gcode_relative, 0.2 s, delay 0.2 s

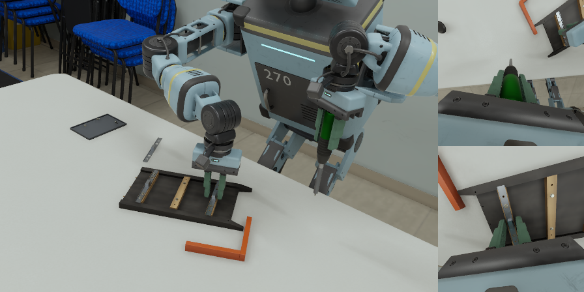R 504 39 796, 2 1 -100, 47 -88 0, 22. L 431 266 1014, 0 0 -100, -33 -94 0, 31. Base. Camera 1245 587 1461, -70 -51 -50, -63 77 8

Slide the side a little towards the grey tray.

T1 G91 G1 X-0.4 Y-0.1 Z20.3
T2 G91 G1 X0.0 Y0.0 Z0.0 A0.0 B0.0 C0.0 S0.0
